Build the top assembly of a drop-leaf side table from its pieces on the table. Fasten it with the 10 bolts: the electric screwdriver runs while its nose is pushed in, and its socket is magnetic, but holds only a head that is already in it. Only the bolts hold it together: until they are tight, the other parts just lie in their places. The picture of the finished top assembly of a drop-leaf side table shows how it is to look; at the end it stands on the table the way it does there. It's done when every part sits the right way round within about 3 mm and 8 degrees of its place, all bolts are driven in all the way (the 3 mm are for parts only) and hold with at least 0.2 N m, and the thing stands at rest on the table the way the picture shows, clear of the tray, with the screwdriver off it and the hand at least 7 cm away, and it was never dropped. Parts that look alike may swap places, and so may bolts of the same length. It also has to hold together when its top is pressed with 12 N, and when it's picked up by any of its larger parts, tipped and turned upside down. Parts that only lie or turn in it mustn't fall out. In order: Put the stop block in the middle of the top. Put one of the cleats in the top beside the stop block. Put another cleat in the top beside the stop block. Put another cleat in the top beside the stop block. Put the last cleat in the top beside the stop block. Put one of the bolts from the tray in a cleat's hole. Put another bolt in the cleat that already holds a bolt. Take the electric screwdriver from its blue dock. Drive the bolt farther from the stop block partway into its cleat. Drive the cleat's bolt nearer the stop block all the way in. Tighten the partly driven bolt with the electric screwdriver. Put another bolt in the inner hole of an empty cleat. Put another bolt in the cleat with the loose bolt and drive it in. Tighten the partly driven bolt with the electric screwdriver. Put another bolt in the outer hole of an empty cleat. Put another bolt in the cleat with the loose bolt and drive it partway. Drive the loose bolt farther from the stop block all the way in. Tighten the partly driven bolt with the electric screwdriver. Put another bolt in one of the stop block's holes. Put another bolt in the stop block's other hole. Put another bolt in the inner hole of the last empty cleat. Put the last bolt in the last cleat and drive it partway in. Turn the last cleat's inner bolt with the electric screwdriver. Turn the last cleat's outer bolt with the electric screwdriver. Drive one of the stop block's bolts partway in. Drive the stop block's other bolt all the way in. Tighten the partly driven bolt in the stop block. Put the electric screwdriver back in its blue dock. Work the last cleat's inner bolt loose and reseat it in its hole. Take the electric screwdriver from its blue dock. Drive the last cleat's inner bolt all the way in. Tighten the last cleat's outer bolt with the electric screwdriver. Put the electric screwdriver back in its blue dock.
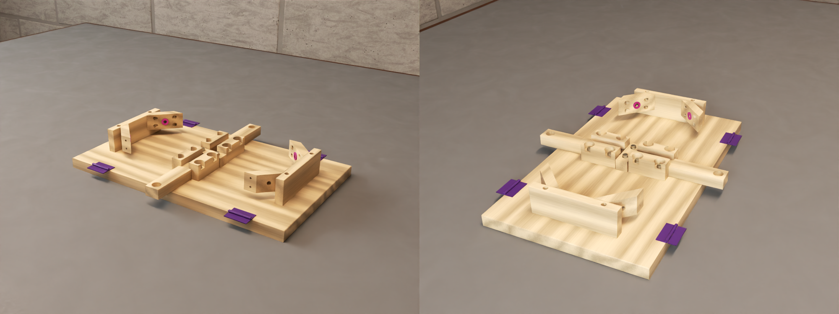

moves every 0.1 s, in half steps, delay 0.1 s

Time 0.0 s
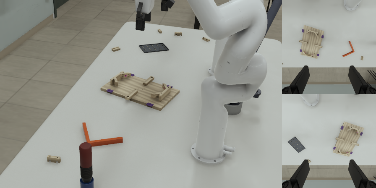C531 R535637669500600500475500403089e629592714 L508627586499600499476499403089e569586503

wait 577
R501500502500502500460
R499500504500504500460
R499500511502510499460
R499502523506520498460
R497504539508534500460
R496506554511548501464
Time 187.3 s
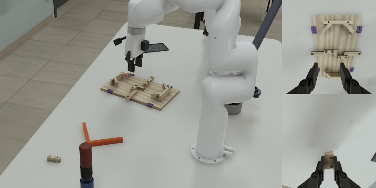C531 R608709787476595482424470442020e601589713 L501690627500600500552500586053e559587547

R463472442492492502500
R454470426490490503500
R449468418489490504500
R443470411487488504500
R443472411487488504500
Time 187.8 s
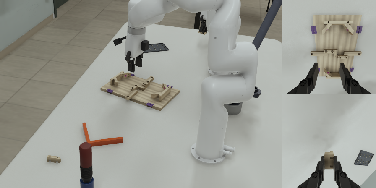C531 R597702770476593473429464439020e610584697 L501690627500600500552500586053e559587547

R441470412489486504500
R443470411489488504500
R445470410487488506500 L500500500500500500503
R443474407487488506500 L500500500500498500500
R442476407487488506500 L500498500502496499500
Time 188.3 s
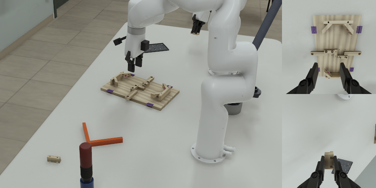C531 R582694747476589461438455435020e622584682 L501690627500600500551500586053e559587548

R441476405487488506500 L502494499504488499500
R442476409487488506500 L501490497506476498500
R440476408488488508500 L503482497509462495500
R440480408488488508500e533510485 L505476496515450493500
R440482408488490508500 L505470494516442491500
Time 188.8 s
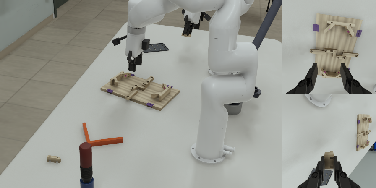C531 R565688721477583449449445434020e631587673 L502687626502600508528492596056e560586543

R439482406488490508500 L506472492515436489500
R439484406486490509500 L504468492517436486500
R441486405486490509500 L503470491516436484500
R441488405487490511500 L503470491515436481500
R441490405488490510500 L506472492512438479500
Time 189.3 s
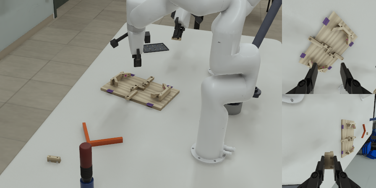C531 R549684696478575438459435436020e636588674 L503679624506597524469479593056e562584532

R442494407488492510500 L506470492512438479500
R442496407487492511500 L506468492514438477500
R442496407487492511500 L503470491512440473500
R439496406487492511500 L503474491512440471500
R437500407487492512500 L504474492512442471500e503500463
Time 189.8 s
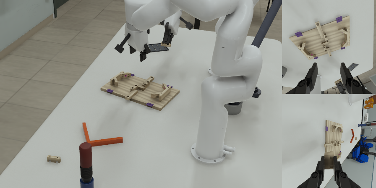C531 R534682672478566428470426440020e631586680 L504672622509592538421483559056e564583523

R435502407487492512500 L504476492510446472500
R434502410487494512500 L503480495509456474500
R436504409487494511500 L504492499506468479500
R438506408488494510500 L504506507504478486500
R441506414489494512500 L507524517502490493500
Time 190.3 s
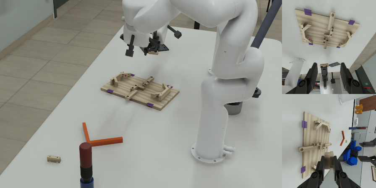C531 R520683650479557421480418446020e613583684 L505668621511587548404498527056e565583517

R449508426491496511500 L509534520501496497500
R461510441492498509500 L506534519
R472506465495500506500 L503526516
R483504480497500503500 L503518510
hold
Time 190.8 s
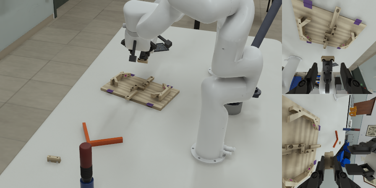C531 R510685635478550416488413451020e601583683 L507676625512586549403500524056e563583523

L501500502
hold
hold
L500500500
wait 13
L501502502
L502510506
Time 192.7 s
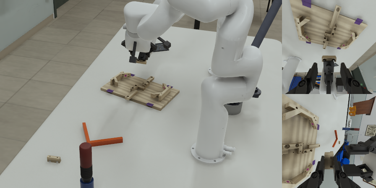C531 R509685635478550416488413452020e601583683 L507676626512586549403499524056e563583524

L503516510
L504520511
L502520512498500501500
L504522511498502501500
L504518511
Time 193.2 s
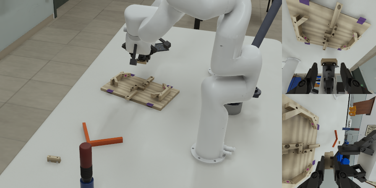C531 R509685635478550416488413452020e601583683 L508681628512587548403499525056e562583529

L502512508
L501506504
hold
hold
hold
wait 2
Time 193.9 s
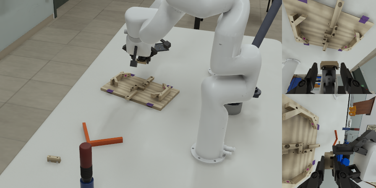C531 R509685635478550416488413452020e601583683 L508683629512587548403499525056e562583530

L500500500500500500460
L500500500500500500460
L500500500500500500460
hold
L500500500500500500460
L500500500500500500490
L500500500500500500490
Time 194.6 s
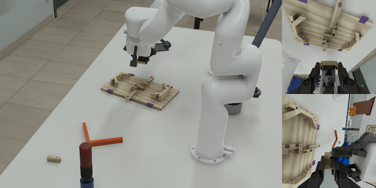C531 R509685635478550416488413452020e601583683 L508683629512587548403499525044e562583530

L500500500500500500490
hold
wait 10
R500500500500500500514
R500500500500500500512
hold
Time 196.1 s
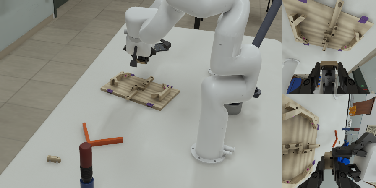C531 R509685635478550416488413452031e601583683 L508683629512587548403499525043e562583531

hold
L500500500
hold
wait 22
R502496506 L500502500501502502500
R503490518 L499504498499508504500
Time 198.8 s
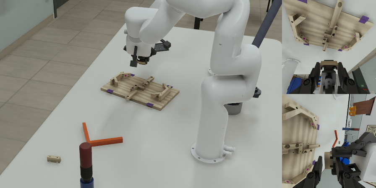C531 R510684635478550416488413452033e601583683 L508683629512587548403498526043e562583531

R507478536 L501506497497516509500
R511472547 L499508496495526516500
R514468552503498501500 L500512494493538523500
R518470557507496502500 L500518492491548526500
R521470552516492505500 L500518494489556526500
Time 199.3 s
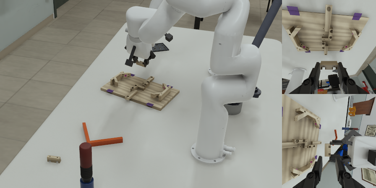C531 R513678647478551417489414450033e610583684 L508685628510591541415486551043e562584532

R525476553526488509500 L500520492488558527500
R530474562538482513500 L500518494489560526500
R536476575547476515500 L500522492488558523500
R540474580555472514500e572514490 L500522492488560523500
R542480581556468512500 L500520492486560521500
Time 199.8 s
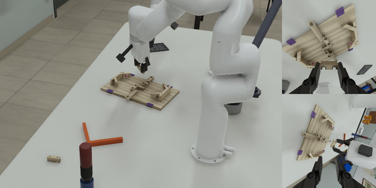C531 R522671666484577439510440421033e628585682 L507691626507597525463479590043e561584537

R539482584555464510500 L501520491485562519500
R540486588557462507500 L500520492486564517500
R540492586556460503500 L499524490485562513500
R539496584555460502500 L500522492485562511500
R538502580551460496500 L500522492485560511500
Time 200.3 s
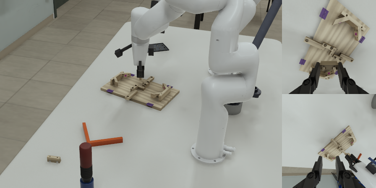C531 R533669688493597477542482411033e638589677 L507697624504600509520490597043e560586543

R534504567544466494500 L500522492486554509500
R529506554536472493500 L501518496489546506500
R520504538526478496500 L501516497490534503500
R514504523516488497500 L501522496494522502500e503506522
R506502511508494498500 L499526498498510501500
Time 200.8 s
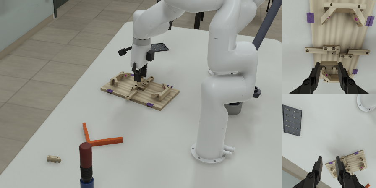C531 R539670698499600499557500418033e641591674 L507702623501600501551499586043e560587548

L499528498
L500528500
L500518500500500500500
L500510500
L499502503
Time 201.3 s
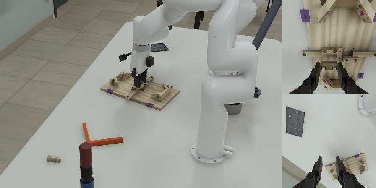C531 R539670699500600500558500419033e641590674 L507707623501600500551499586043e559589551

hold
hold
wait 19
L500502500
L500504500
L499510498
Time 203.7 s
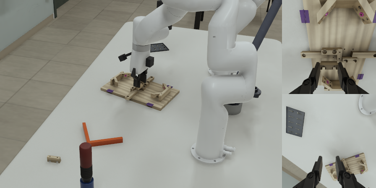C531 R539670699500600500558500419033e641590674 L507708623501600500551499586043e559589552

L500514500
L502518499
L503518501
L500518500501500502500
L499516498
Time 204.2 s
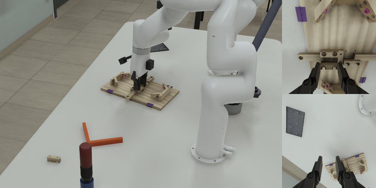C531 R539670699500600500558500419033e641590674 L507712623501600500551499586043e559590554

L500512500
hold
L499502503
L499502503
hold
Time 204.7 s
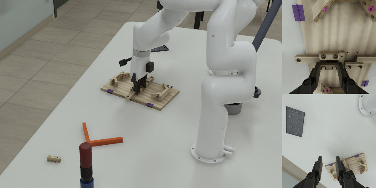C531 R539670699500600500558500419033e641590674 L507714623501600500551499586043e558591555

L500502500
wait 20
L500502500500500500514
L500502500500500500504
hold
hold
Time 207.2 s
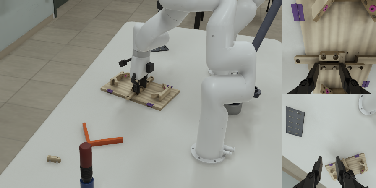C531 R539670699500600500558500419033e641590674 L507714623501600500551499586047e558591556

hold
hold
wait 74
L500498500
L500494500
L500488500
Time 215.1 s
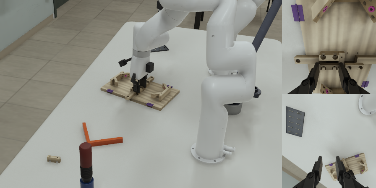C531 R539670699500600500558500419033e641590674 L507713623500600500551499586048e558591555

L500474500
L497462499
L491462492
L486470477500498500500
L476476457500496500500
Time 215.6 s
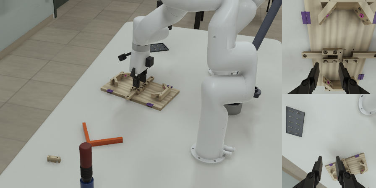C531 R539670699500600500558500419033e641590674 L505705620500600501551499586048e559588549

L462476439500494500477
L452476421499492498500
L445472412499492498500
L442474409500492500500
L438478404498492501500
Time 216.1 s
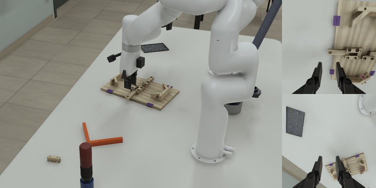C531 R539670699500600500558500419033e641590674 L492698599500600501545499589024e559585537

L436480403498490501500
L439482406500490500500
L440486403499490498500
L438486404500492500500
L434488403500492500500
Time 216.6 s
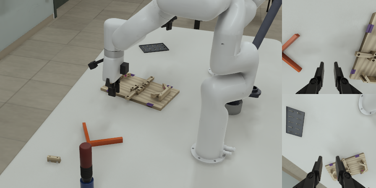C531 R539670699500600500558500419033e641590674 L477695577500600501538499592025e558584529

L433494401500490500500
L439502406497492499500
L438504404498490501500
L438506404500492500500
L438506404500490500500
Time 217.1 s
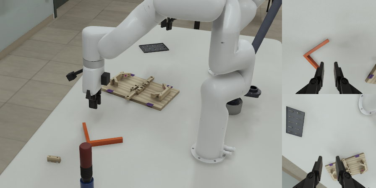C531 R539670699500600500558500419033e641590674 L461694552501600501531499595025e553585532

L440510403500490500500e461514535
L443512405501492502500
L444516402499492503500
L442518403498492501500
L443522411500492500500
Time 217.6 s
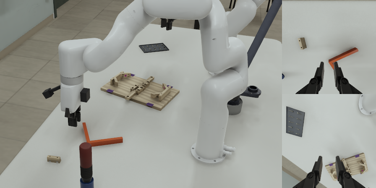C531 R539670699500600500558500419033e641590674 L445698527501600500523499597025e540590539

L444524415500492500500
L450524419500492500500
L457522438501494502500
L470524459501496502500
L483528474
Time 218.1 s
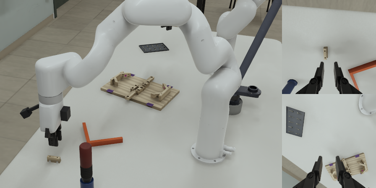C531 R539670699500600500558500419033e641590674 L433705508501600501517499599025e525599540

L493532492
L499532496
L503526501
L499514498
hold
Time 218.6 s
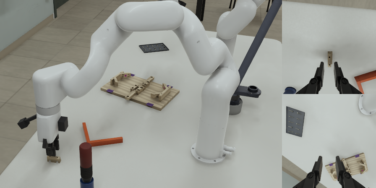C531 R539670699500600500558500419033e641590674 L433711508501600501517499599025e522602540

hold
L501500502
hold
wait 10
L500502500
L500506500
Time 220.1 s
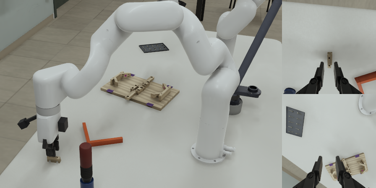C531 R539670699500600500558500419033e641590674 L433711508501600501517499599025e522602540

L501516502
L501524502e491512511
L501530502
L500528500499498503500
L499520498
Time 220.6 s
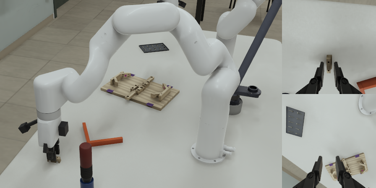C531 R539670699500600500558500419033e641590674 L433718508500600501516499599025e520605542

L500514500
hold
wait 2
L500498500500500500476
hold
hold
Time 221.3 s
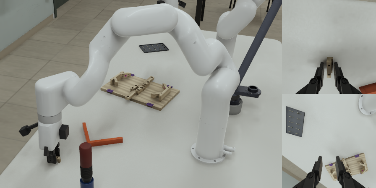C531 R539670699500600500558500419033e641590674 L433719508500600500516500599025e519605542

hold
hold
hold
hold
hold
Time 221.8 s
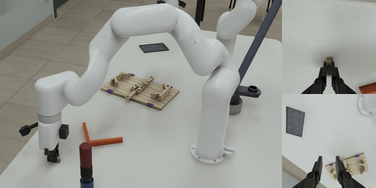C531 R539670699500600500558500419033e641590674 L433719508500600500516500599010e519605542

hold
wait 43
L500496500
L500488500
L498472501
L500458500
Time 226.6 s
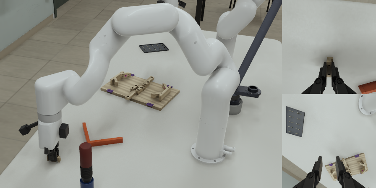C531 R539670699500600500558500419033e641590674 L433715508500600500516500599010e520604541

L502450506502500499500
L509452514506500498500
L521458533513502496500
L533460551521502493500
L542458567527502492500
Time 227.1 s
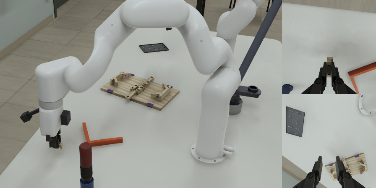C531 R539670699500600500558500419033e641590674 L438703516503599511517488598010e528597539

L548452579533502492500
L553448588537502491500
R500500500500500500523 L555450590539502490500
R497498499498500501500 L555454594541502489500
R496496493494498502500 L555456596541502489500
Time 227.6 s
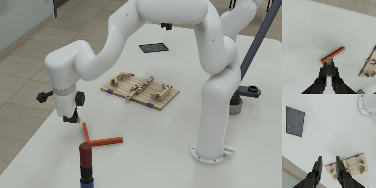C531 R538670698500600499558499419044e641590674 L452691539510590542516457589010e540589532

R490490482487492504500 L555458594541502489500
R484486469475486508500 L555456596541500489500
R474480451462480512500 L555456596543500491500
R470476438453474517500 L555458596543502491500
R463474430446470523500 L559462595543502491500
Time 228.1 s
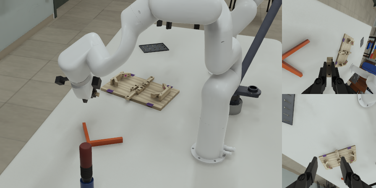C531 R534666689493596474570486430056e640589679 L465681561517571568513430570010e548586528

R461474428444470528500 L560464592543502491500
R460480427443472531500 L558470593543500491500
R461482428444474534500e474492544 L553472596541500491500
R460488427444476536500 L557474602543500491500
R459490429445480538500 L558474599543500491500
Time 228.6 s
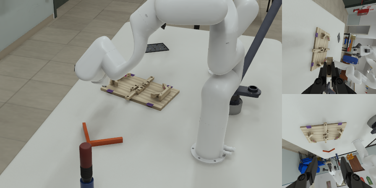C531 R523660670482569430589482459056e633587690 L480672586523540589507408540010e553585527

R462496432447482540500 L558480597543500491500
R465500436449486539500 L559482601543500491500
R469502443458490534500 L560486597545500490500
R476504449467494527500 L559488595545498490500
R481506453478498517500 L559494595543498491500e466518553
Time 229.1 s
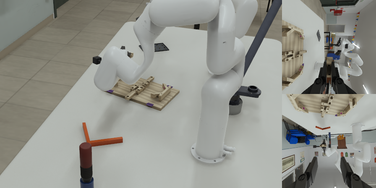C531 R514660653477529407597499475056e617584692 L497667613526499597498400499010e549586533

R486510454 L558494591541498491500
R489510457497500503500 L549498575534498494500
R491510463 L537500558527498494500
R494508473 L522502537517500495500
R495506485 L512502519510500497500
